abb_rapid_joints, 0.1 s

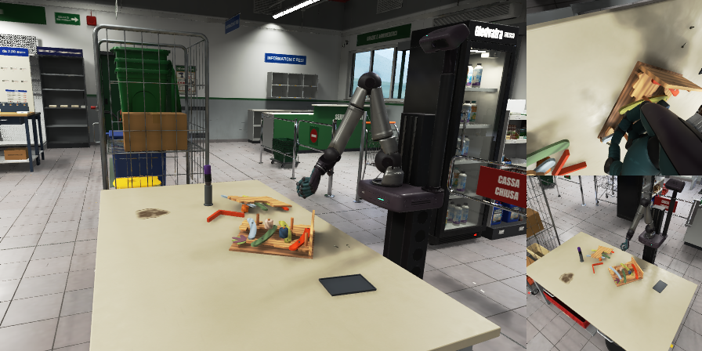R joints 44 18 8 139 -61 -28 -91, 427 -171 143, 78 -50 -37, 13 72 -69, 0, tips 18 41 105, 20 53 107, 7 45 65, -10 42 57, -22 41 52. Torso joints 643. Base. Camera 1198 1263 573, -38 -90 -22, -92 38 3
MoveAbsJ [43.5,18.3,8.4,139.0,-61.0,-27.7,-90.5], vmax, fine, tool0;
g_MoveTo 0.0;
Set_thumb [18.1,40.5,105.5];
Set_index [19.5,53.3,107.2];
Set_middle [6.7,44.7,65.2];
Set_ring [-9.8,42.4,57.5];
Set_little [-22.0,40.9,52.2];
Set_torso [642.6];
Set_base [0.0,0.0,0.0];

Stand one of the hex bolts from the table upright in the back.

MoveAbsJ [47.0,20.4,7.6,137.6,-67.1,-31.2,-87.8], vmax, fine, tool0;
Set_thumb [18.6,42.6,104.4];
Set_index [19.2,50.7,106.0];
Set_middle [6.7,44.8,64.5];
Set_ring [-10.0,41.9,56.7];
Set_little [-21.3,41.3,52.0];
